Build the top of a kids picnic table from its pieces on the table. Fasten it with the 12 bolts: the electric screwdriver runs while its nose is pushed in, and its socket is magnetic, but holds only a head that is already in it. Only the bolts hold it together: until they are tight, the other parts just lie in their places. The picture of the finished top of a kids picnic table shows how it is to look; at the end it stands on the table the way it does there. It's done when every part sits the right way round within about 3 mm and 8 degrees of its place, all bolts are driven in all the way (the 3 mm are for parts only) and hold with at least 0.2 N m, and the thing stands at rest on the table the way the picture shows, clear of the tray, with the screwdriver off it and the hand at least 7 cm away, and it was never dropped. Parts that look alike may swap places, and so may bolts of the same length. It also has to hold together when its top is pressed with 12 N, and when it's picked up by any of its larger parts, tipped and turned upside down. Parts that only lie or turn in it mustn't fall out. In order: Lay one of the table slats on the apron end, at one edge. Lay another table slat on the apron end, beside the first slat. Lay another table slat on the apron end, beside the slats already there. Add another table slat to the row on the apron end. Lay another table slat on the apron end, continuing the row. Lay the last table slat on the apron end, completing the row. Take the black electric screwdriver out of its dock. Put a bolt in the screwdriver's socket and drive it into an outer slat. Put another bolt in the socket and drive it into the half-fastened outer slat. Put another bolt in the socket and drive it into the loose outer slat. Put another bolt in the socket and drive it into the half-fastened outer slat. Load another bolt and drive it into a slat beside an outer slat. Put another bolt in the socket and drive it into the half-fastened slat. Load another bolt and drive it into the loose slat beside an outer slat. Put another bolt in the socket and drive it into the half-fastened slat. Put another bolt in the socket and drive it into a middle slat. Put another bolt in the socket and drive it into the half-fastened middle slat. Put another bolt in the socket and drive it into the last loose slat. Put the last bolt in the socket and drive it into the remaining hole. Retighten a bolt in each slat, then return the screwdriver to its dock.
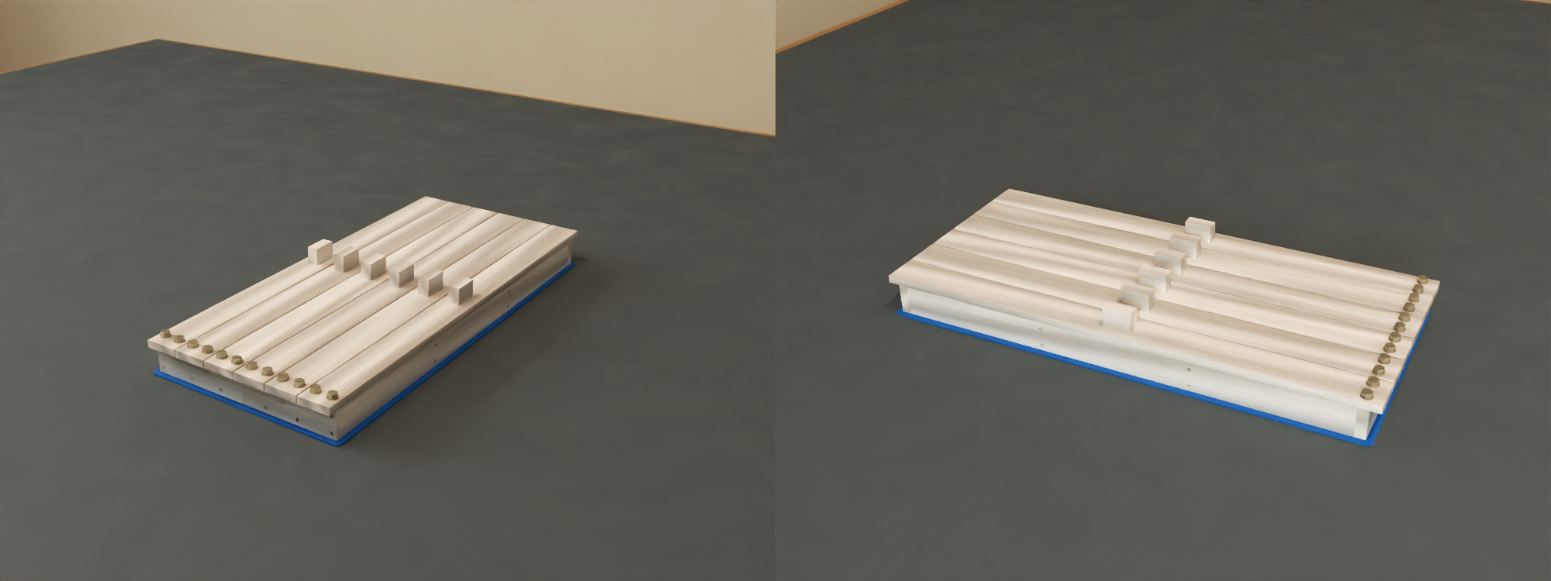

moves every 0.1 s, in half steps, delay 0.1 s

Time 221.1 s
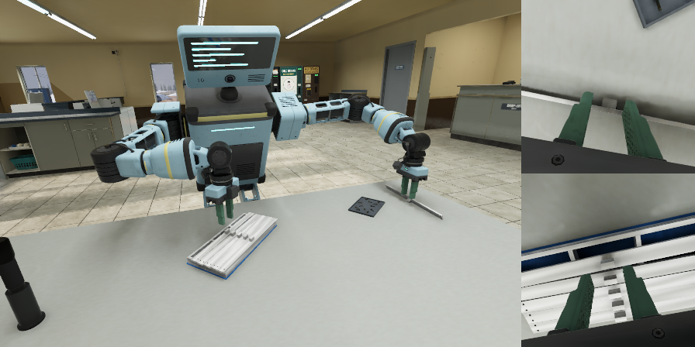C519 R468599432500600501550499587034e391546430 L644610484500600500484500599034e611525547

L497524504
L500518500
L500512500
L500508500
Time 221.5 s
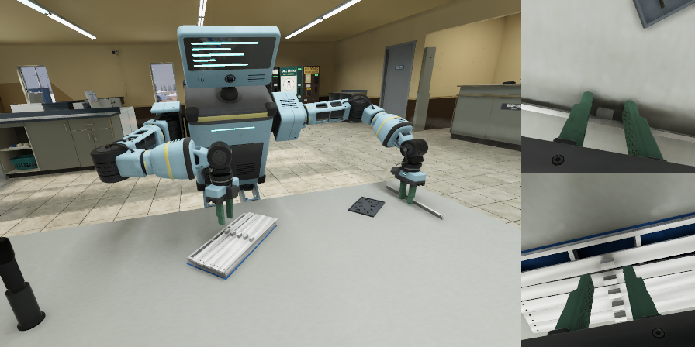C519 R468599432500600501550499587034e391546430 L644615485500600500484500599034e611526546

L500506500
hold
hold
L500500500500500500466
